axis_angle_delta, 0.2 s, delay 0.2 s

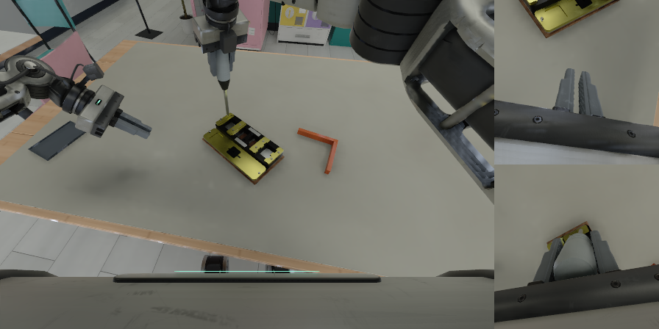R 592 69 203, 23 13 -97, 49 -87 0, 37. L 440 270 117, 0 -71 -71, -100 0 1, 8. Base. Head 0 57. Camera 110 0 464, 55 0 -84, 0 -100 0

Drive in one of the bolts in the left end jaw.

right position: 0.0 0.1 -1.0; rotation: 0.42 0.91 0.05 0.4; gripper: 2.2
left position: 0.0 0.0 0.0; gripper: 0.9
base: 0.0 0.0 0.0
